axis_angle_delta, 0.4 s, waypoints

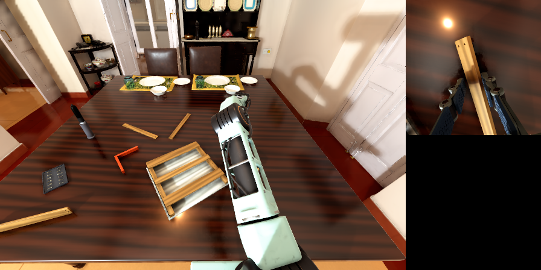R 695 -59 35, 0 0 -100, 46 -89 0, 35. Base. Camera 4 134 689, 75 -1 -66, -1 -100 0

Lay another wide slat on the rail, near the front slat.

position: 0.1 -0.2 -0.6; rotation: -0.11 -0.93 0.35 0.1; gripper: 4.1
